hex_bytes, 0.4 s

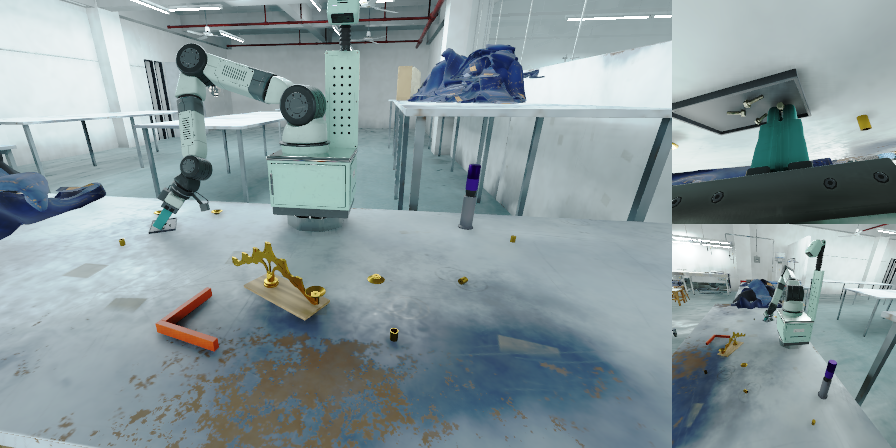R -574 380 977, -60 78 -16, 25 0 -97, 2. Camera 401, 0 36 93, 100 0 0

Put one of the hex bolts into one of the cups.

7B780D7A280581C7FCF3D
